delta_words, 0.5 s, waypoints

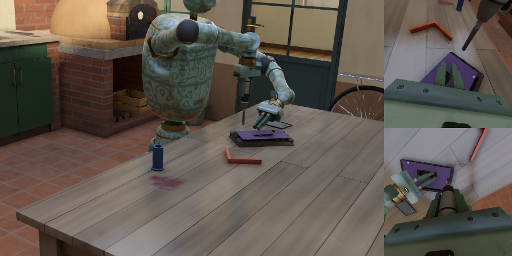R 247 463 1965, 0 100 0, -82 0 -57, 31. L 313 613 1981, -61 56 -56, -67 0 74, 12. Base. Camera 692, 1 30 95, 100 -5 0

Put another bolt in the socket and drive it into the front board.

R left 3 down 27 near 8 cw 2 close 10 L left 8 down 17 near 14 tipaway 1 cw 1 tipright 1 B500500500
